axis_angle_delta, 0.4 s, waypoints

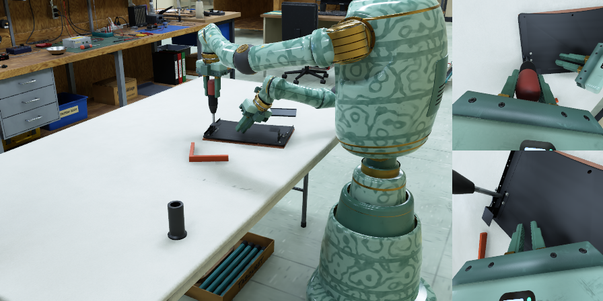R 504 64 36, 58 10 -81, -44 -79 -42, 15. L 618 79 162, -1 0 -100, -100 9 1, 36. Base. Camera -320 1531 648, 48 -79 -38, -86 -51 -2

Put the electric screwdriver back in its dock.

right position: 0.0 0.0 -0.2; rotation: -0.09 1.00 0.00 0.4; gripper: 1.6
left position: 0.0 0.0 -0.3; rotation: -0.90 -0.38 -0.20 0.2; gripper: 2.6
base: 0.0 0.0 0.0
